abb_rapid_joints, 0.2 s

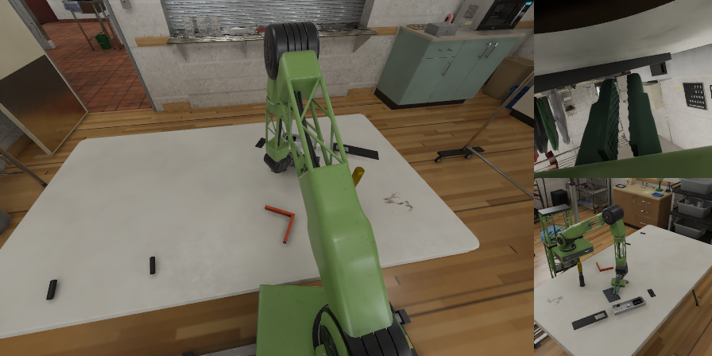R joints -16 54 123 -112 64 -3, 829 6 18, 56 -71 -42, 78 62 0, 11. Torso joints 587. Base. Head 2 48. Camera 19 197 747, 67 2 -74, 3 -100 0
MoveAbsJ [-15.9,53.8,122.9,-111.7,64.1,-3.4], vmax, fine, tool0;
g_MoveTo 10.9;
Set_torso [586.9];
Set_base [0.0,0.0,0.0];
Set_head [1.9,47.9];

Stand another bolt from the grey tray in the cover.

MoveAbsJ [-15.9,54.3,122.8,-111.9,64.3,-2.9], vmax, fine, tool0;
Set_base [0.0,-0.1,0.0];
